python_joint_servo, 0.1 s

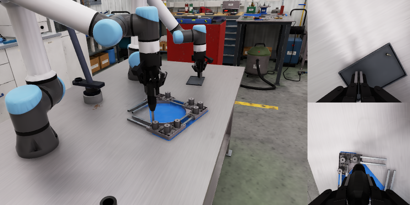R joints 20 -3 118 116 90 120, 429 -147 942, 1 0 -100, -98 18 -1, 34. L joints -31 5 138 144 88 -57, 463 494 799, 6 -2 -100, -44 -90 -1, 2. Camera 791 -895 1283, -39 81 -43, 91 41 -4
right.servo_j([0.343, -0.044, 2.056, 2.027, 1.577, 2.094])
right.gripper.move(0.034)
left.servo_j([-0.537, 0.085, 2.400, 2.513, 1.529, -0.990])
left.gripper.move(0.002)

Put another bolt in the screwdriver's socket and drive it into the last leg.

right.servo_j([0.342, -0.047, 2.063, 2.032, 1.576, 2.093])
right.gripper.move(0.025)
left.gripper.move(0.000)
